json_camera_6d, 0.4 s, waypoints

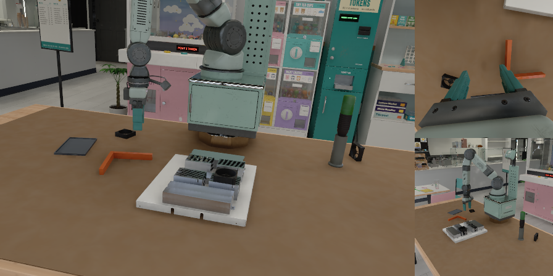R -225 -49 1101, -7 94 33, 10 33 -94, 68. Camera 428, 7 -94 -33
{"arm": {"position": [-0.225, -0.049, 1.101], "rotation": [0.992, 0.029, 0.121, 0.105, 0.334, -0.937], "gripper": 0.068}}

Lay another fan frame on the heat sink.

{"arm": {"position": [-0.297, -0.062, 1.219], "rotation": [0.917, 0.188, -0.352, -0.393, 0.277, -0.877], "gripper": 0.068}}
